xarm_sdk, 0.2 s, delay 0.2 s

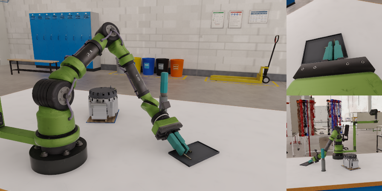R 159 -364 21, -54 -70 -47, -79 61 0, 8. Camera -504 -452 383, 91 31 -26, 33 -94 1
arm.set_servo_cartesian([159.4, -364.0, 21.1, -179.4, -62.1, -128.4])
arm.set_gripper_position(75)

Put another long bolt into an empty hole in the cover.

arm.set_servo_cartesian([166.5, -347.1, 44.7, -179.8, -58.5, -127.9])
arm.set_gripper_position(4)
